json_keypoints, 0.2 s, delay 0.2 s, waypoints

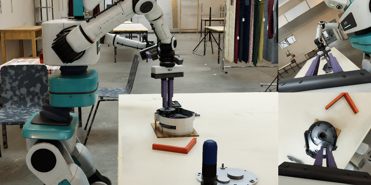R 430 -37 107, 0 -1 -100, -94 -33 0, 12. L 400 230 290, 0 -100 1, -94 0 -34, 40. Base. Camera 242 -1693 519, 4 98 -21, 100 -4 -1
{"right": {"points": [429.8, -36.0, 227.3, 445.1, -32.3, 107.3, 415.3, -42.7, 107.4]}, "left": {"points": [399.7, 349.5, 288.9, 371.6, 229.4, 279.6, 428.0, 229.6, 300.1]}, "base": [0.0, 0.0, 0.000]}

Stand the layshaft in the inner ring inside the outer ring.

{"right": {"points": [432.3, -36.1, 227.3, 444.4, -33.3, 107.3, 420.0, -41.8, 107.4]}, "left": {"points": [399.8, 348.6, 289.9, 371.6, 228.6, 279.9, 428.1, 228.6, 300.4]}, "base": [0.0, 0.1, 0.000]}
